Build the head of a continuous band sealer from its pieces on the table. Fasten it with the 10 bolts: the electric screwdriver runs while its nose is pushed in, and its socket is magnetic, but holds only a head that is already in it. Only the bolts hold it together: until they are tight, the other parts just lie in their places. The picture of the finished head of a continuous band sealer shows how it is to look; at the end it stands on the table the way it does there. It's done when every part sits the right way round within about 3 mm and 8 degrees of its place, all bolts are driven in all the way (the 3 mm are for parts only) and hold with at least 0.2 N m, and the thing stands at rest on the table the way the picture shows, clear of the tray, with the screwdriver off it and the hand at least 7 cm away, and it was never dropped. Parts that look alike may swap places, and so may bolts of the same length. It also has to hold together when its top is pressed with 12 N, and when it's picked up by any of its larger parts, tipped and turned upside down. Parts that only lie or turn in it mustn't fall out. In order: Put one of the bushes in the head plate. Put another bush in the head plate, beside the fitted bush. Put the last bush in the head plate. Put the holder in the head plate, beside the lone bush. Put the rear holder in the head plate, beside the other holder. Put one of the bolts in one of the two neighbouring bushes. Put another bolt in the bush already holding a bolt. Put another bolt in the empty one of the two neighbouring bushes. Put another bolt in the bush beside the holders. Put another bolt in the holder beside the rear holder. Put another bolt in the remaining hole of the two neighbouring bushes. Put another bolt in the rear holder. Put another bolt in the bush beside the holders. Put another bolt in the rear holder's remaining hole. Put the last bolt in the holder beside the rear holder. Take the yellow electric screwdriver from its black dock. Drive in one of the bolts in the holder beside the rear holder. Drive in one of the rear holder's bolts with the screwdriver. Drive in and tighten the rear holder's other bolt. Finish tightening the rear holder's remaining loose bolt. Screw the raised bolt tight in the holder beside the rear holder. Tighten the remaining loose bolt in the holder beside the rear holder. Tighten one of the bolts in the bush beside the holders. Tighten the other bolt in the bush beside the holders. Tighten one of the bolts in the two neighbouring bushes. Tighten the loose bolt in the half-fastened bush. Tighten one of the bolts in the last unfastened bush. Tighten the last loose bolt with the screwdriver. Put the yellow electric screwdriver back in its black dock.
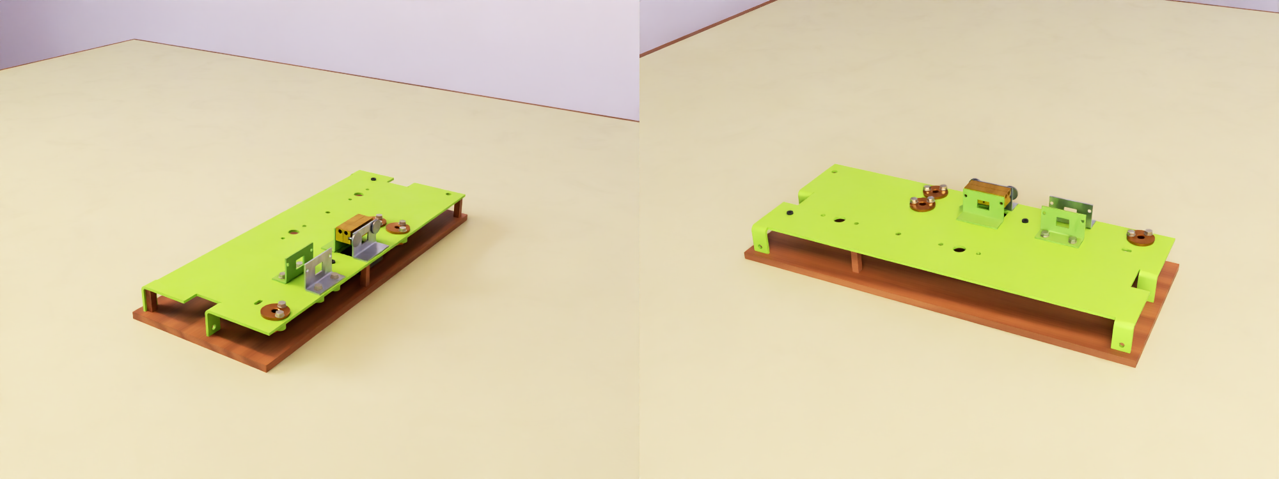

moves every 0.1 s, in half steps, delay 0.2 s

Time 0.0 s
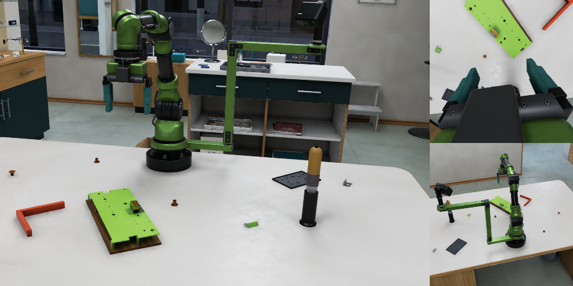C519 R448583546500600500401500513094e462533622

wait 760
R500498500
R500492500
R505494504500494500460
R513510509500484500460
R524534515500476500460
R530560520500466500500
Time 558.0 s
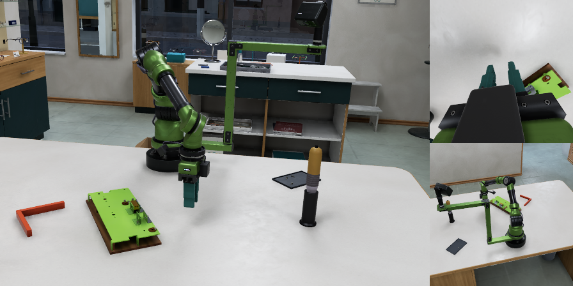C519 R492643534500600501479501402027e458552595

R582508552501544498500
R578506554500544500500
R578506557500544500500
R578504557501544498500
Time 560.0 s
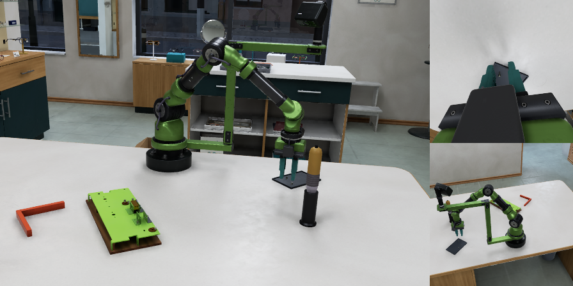C519 R571650604500600501407500537027e508549617

R513512519501512498500e508512494
R505508504
hold
R500500500
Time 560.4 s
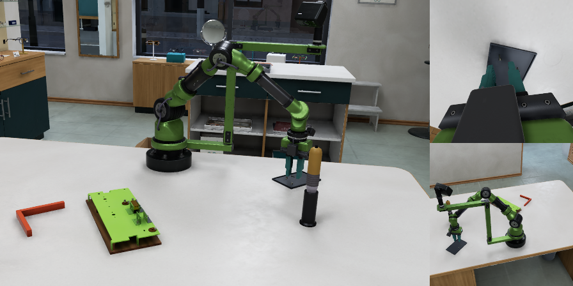C519 R577652613501600502415500553027e512552617

hold
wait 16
R500502500500500500486
R500506500
R498510499500498500500e502508489
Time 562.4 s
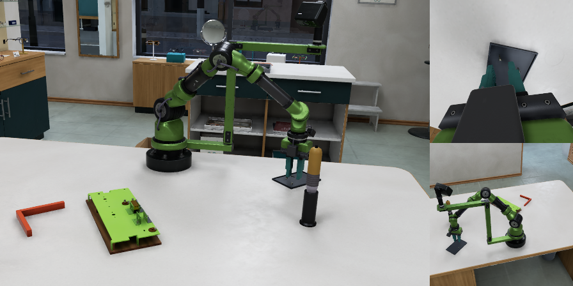C519 R577653613501600502415500553027e512552616

R498516499
R498520499500498500500e503514484
R498518499500498500500
R500514500500498500500
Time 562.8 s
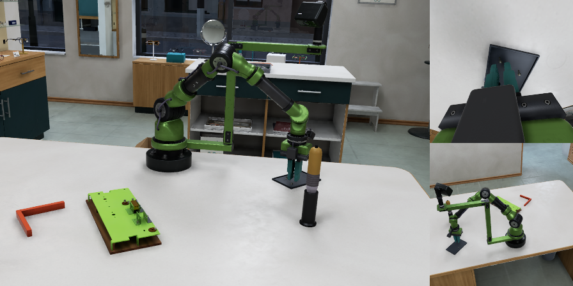C519 R577655613501600502415500552013e512554615

R502510501
R501508498
R501504498
R500502500500500500487
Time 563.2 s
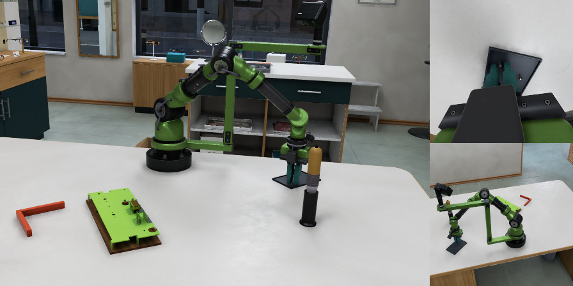C519 R577658613501600502414500551013e513556613

hold
hold
hold
hold
hold
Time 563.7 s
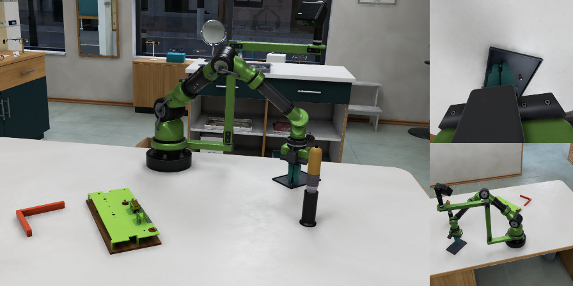C519 R577658613501600502414500551006e513556613

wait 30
R498496499
R497488497
R486478485500496503500
R468472470500490506500
R447472454499486507500
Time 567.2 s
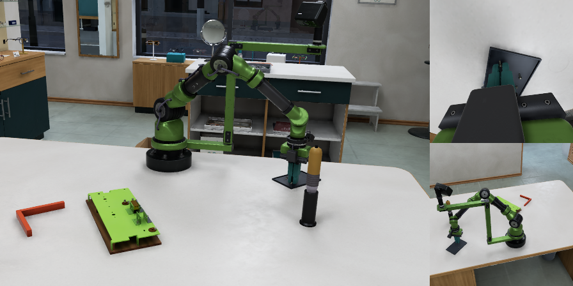C519 R577657612501600502414500551006e512555613

R433478443499482510500
R429480436501478511500
R429482436502476513500
R427482435501476514500e459490480
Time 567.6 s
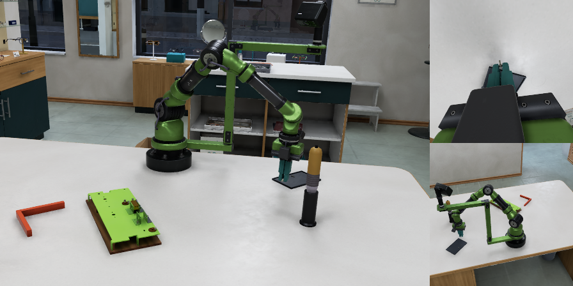C519 R565651602495600501409495540006e505551611

R426482433501474514500
R427484435504470517500
R429484436506468518500
R428484433507464519500
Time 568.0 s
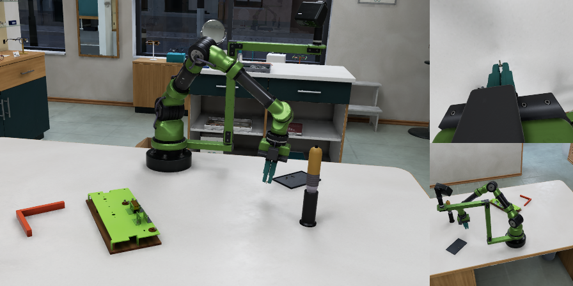C519 R549647587485599501404485522006e496548607

R428482433509460521500
R428484433512456523500
R428484433515452526500
R427484432519450530500
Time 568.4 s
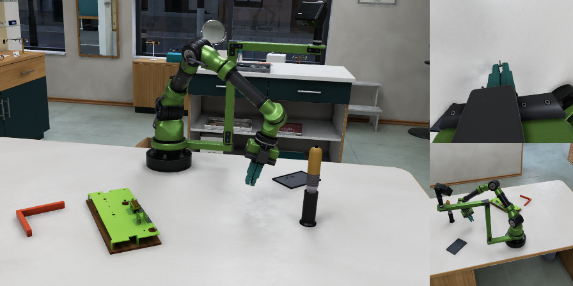C519 R535644575473596501404473498006e491548604

R427484432524446534500
R427488435528446535500
R426488436531446535500
R422488438535448536500
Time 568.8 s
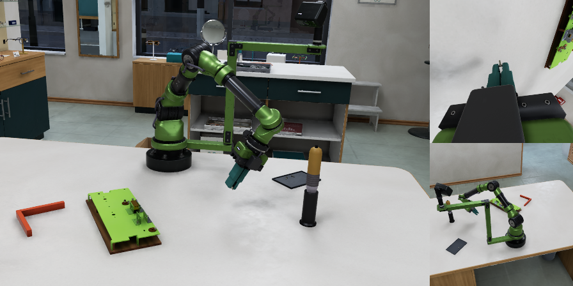C519 R517640558450587500423456454006e492552600

R418490439537452537500
R416494441538456535500
R416496441540460537500
R419498441538466535500
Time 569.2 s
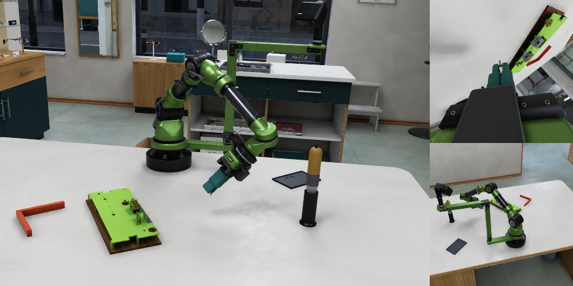C519 R500638545429571499458457420006e495558596

R422504441538470533500
R426510436536474529500
R428512433533480526500
R434516433527484523500
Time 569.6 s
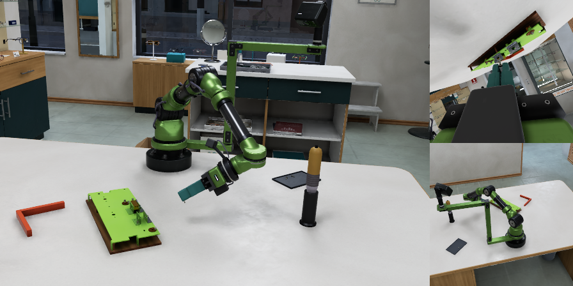C519 R483638532414551498488477403006e497567591

R440518432524486521500
R452520443519490514500
R464522459513492509500
R481520476506494505500
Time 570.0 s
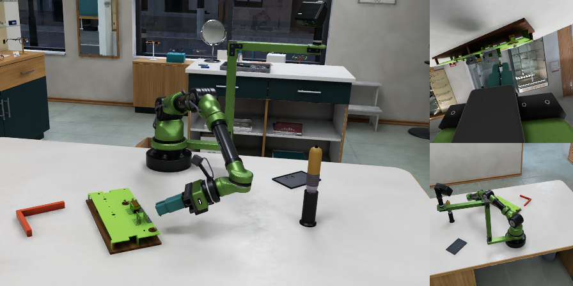C519 R469641518407537498501496400006e497581584

R492516491
R498508499500500500500
R500504500
hold
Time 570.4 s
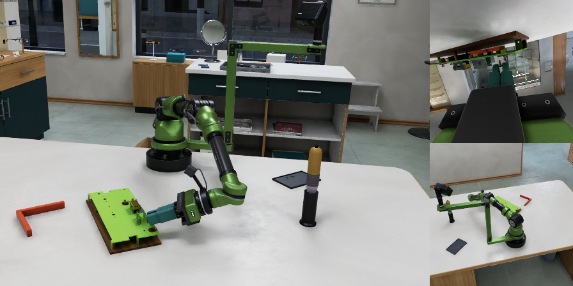C519 R465645513406534496504501400006e496590581

hold
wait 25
R498504499
R498506499
R500506500
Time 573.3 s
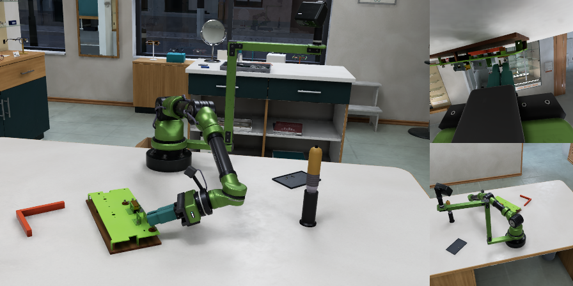C519 R465645513406534496504501400006e496590581

R500506500
R500508500e493504496
R500506500
hold
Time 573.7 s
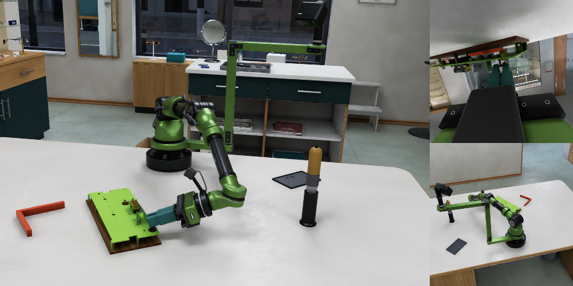C519 R465647513406534496504501400006e496591581

hold
hold
hold
hold
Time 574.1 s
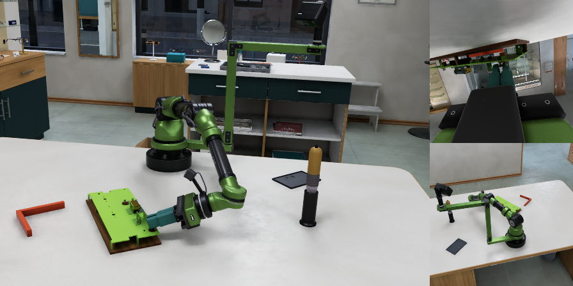C519 R465647513406534496504501400006e495592580

hold
hold
R500500500500500500514
R500500500500500500504
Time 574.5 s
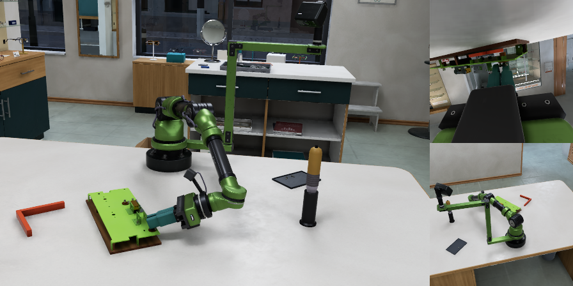C519 R465647513406534496504501400006e495592580

hold
R500496500
R500490500
R501482498
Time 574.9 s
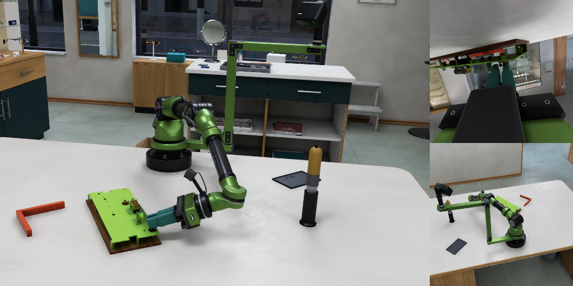C519 R465647513406534496504501400008e495592580

R501478498
R500478500
R500480500500500500517
R500488500
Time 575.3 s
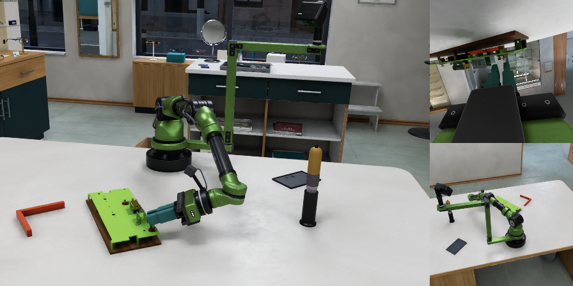C519 R465644513406534496504501400010e495590581

R500494500
hold
R500498500
hold
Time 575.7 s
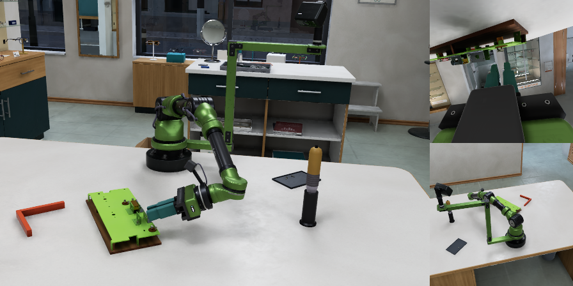C519 R465641513406534496504501400019e495588581

hold
hold
hold
hold
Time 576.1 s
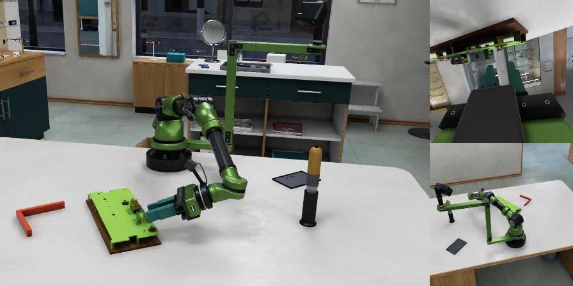C519 R465641513406534496504501400027e495588581

hold
hold
hold
hold
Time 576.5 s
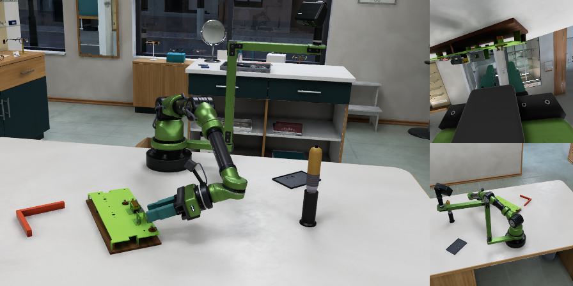C519 R465641513406534496504501400027e495588581

hold
hold
hold
hold
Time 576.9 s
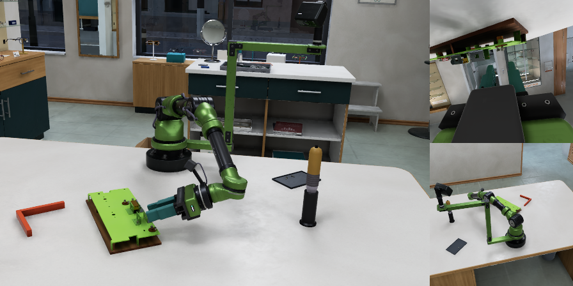C519 R465641513406534496504501400027e495588581

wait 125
R502496501
R502488504
R508480515500504497500
R515478534498508493500
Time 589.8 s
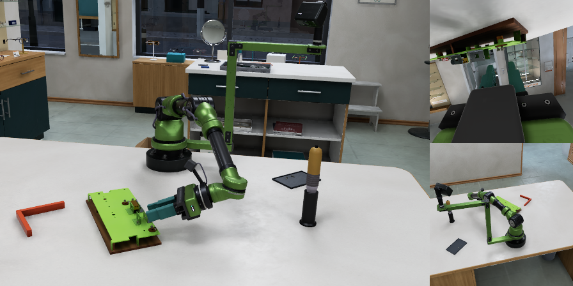C519 R465641513406534496504501400027e496587581

R525482556496512489500
R535490575496516483500
R545496586496522480500
R553500588496524480500e493450523
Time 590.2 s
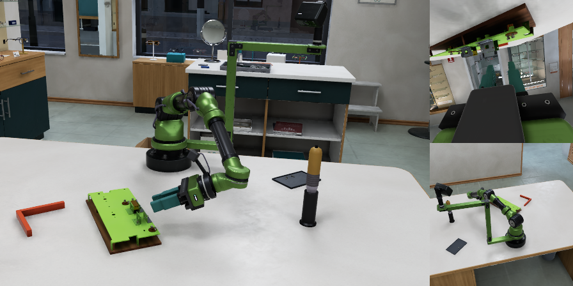C519 R468637518407537500500500400027e496579584

R559502585494526479500
R561502582494528479500
R566504580496530480500
R571504577496532480500
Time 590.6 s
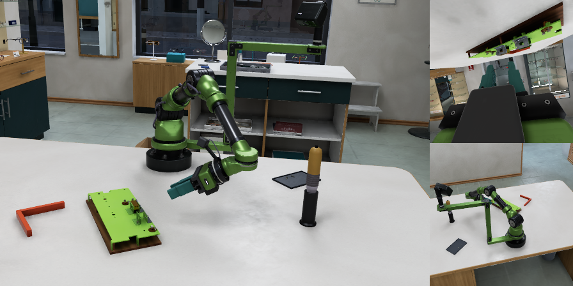C519 R478636536414550511485497401027e495567590

R574504574494534479500
R578506572494534479500
R579508571496536480500
R580508569497538482500
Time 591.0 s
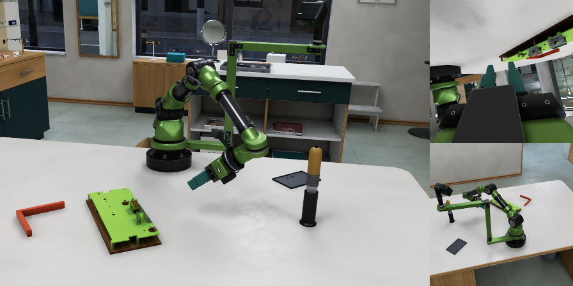C519 R494637555429564528460496408027e495561593

R580508566496540483500
R580508566495540485500
R580508566496542486500
R580508566498542487500e493492502
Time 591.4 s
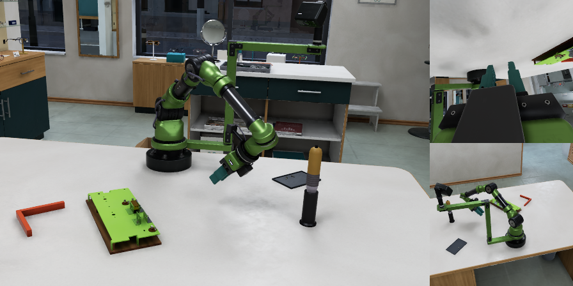C519 R511638570448574543437500423027e494559595

R579508568499544489500
R577508569501544490500
R577510569501546493500
R577510569501546496500
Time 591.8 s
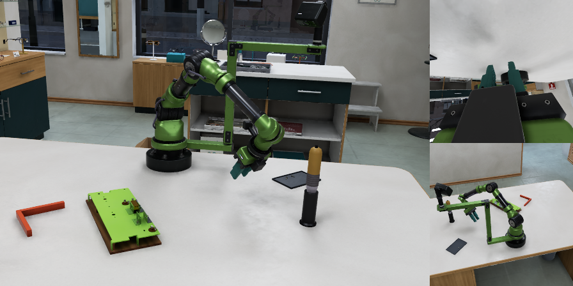C519 R526640583467578552419504442027e493557597

R576510571505548497500
R575510572507550498500
R573512571507552501500
R574514567509552502500
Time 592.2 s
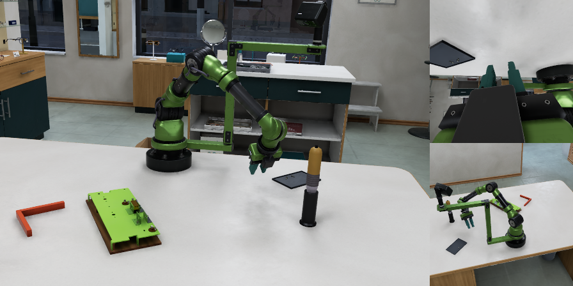C519 R545642600492578562403509477027e495554599

R577516564513554503500
R578518562516556503500
R571520553516550503500
R557522541515540505500
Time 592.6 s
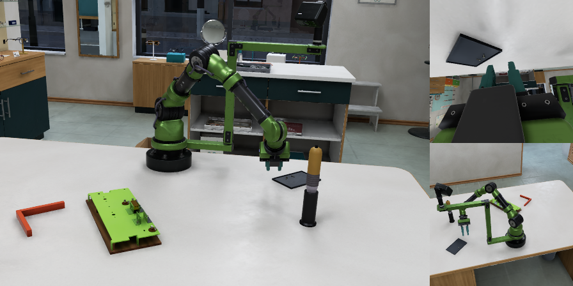C519 R561645615515574566401506516027e498553602

R536520526510528503500
R516516512506514500500
R506510502
hold
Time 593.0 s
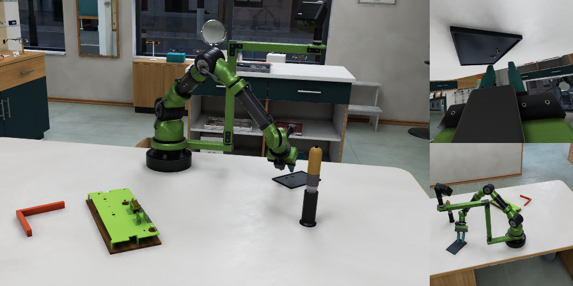C519 R574649624533567566411500545027e502555603

hold
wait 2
R500502500
hold
hold
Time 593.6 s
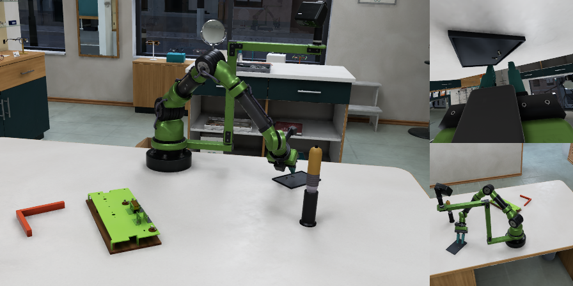C519 R574650625535567566412500547027e502556602

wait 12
R500500500500500500486
R500504500
R499510502
R499516502500498500500
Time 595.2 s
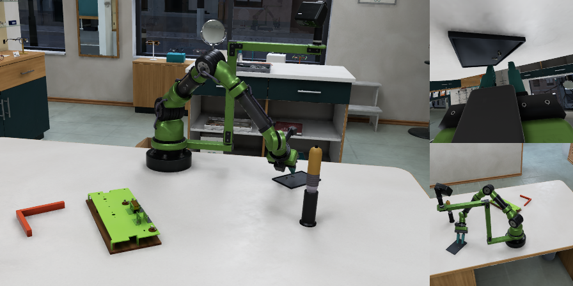C519 R574650625535567566411500547025e502556602

R497522500
R498520499
R500514500
R500510500
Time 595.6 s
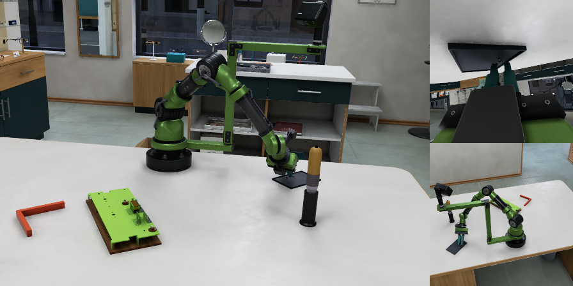C519 R574654625534567566411500546013e503559600

R500508500
hold
R500504500499498502500
R500504500499498502487
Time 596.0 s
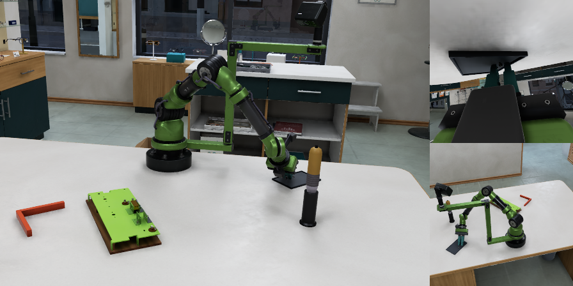C519 R574656625534566566411500546013e504560600

hold
hold
hold
hold
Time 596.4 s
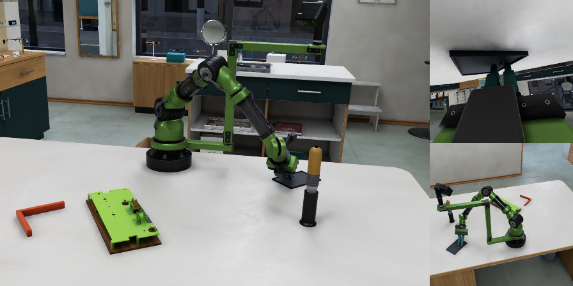C519 R574656625534567567411500545013e504560600

R497504500
hold
hold
hold
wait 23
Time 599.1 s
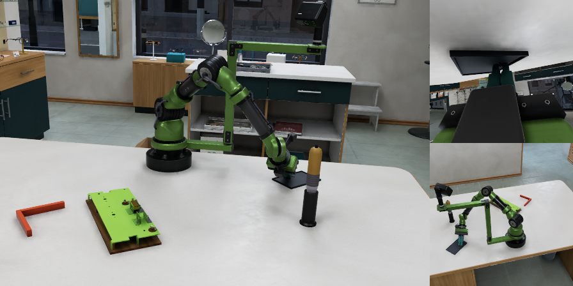C519 R574656625534567567411500545006e504560600

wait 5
R496500499
R494494495
R486486480
R472480462
R458482445500498500500
R450486433
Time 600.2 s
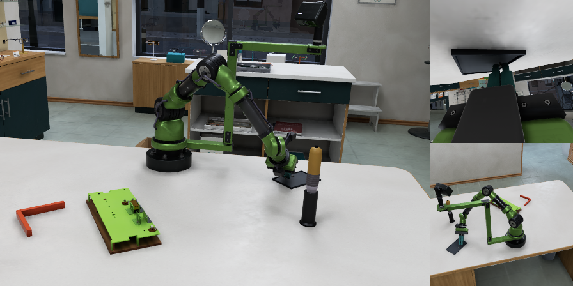C519 R573654623533567566411500545006e503559600

R444490428500496500500
R441494428
R438498428
R437500430502498501500
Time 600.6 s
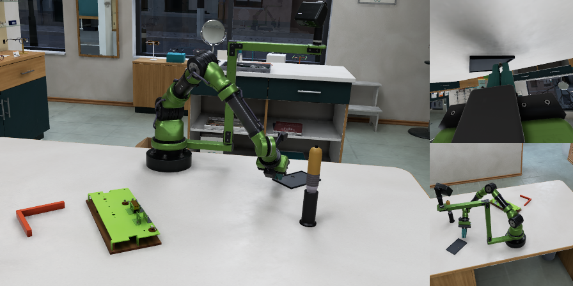C519 R562651609533567567410500544006e495557597

R433500434502496501500
R431500436500496500500
R431500436
R433504437500496500500
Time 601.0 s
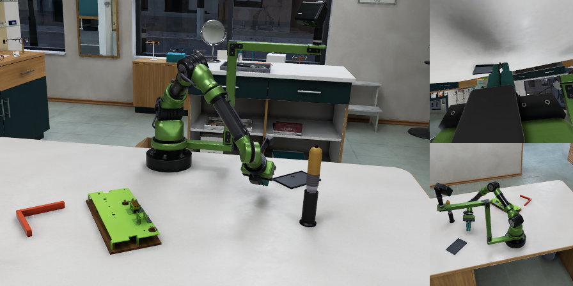C519 R548651594531567568409500542006e488559592

R430506440
R426508442
R431510448500498500500
R442514458
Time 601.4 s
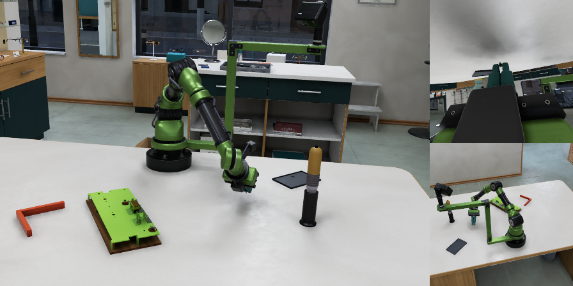C519 R533651581530567568408500540006e481562588

R461516472
R481516486500498500500
R493514496
R498510499
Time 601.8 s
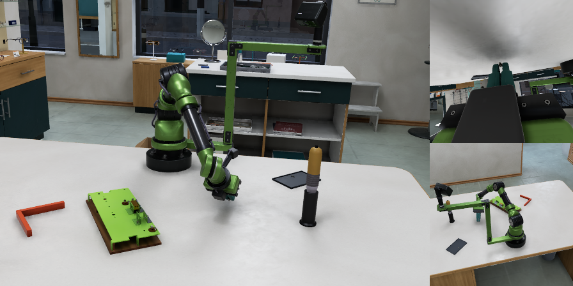C519 R521654571529567569408500539006e475566585

hold
R500502500
hold
R500500500
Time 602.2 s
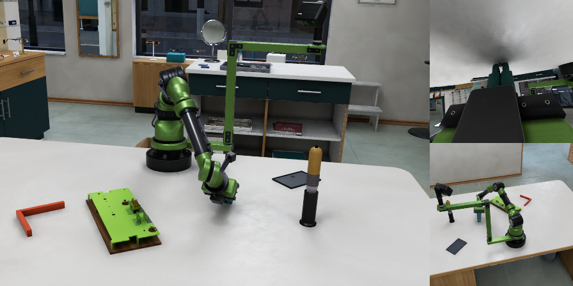C519 R520656571529567569408500539006e475567584

hold
hold
hold
hold
R500500500500500500514
R500500500500500500506
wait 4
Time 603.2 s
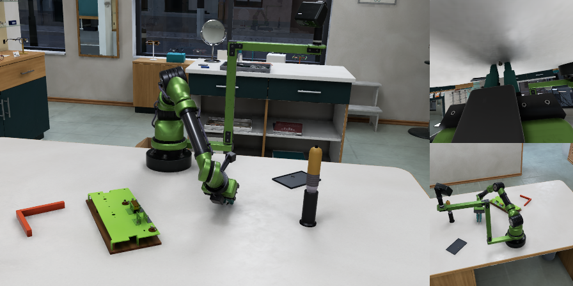C519 R520656571529567569408500539020e475568584

hold
R500496500
R500492500
R500486500
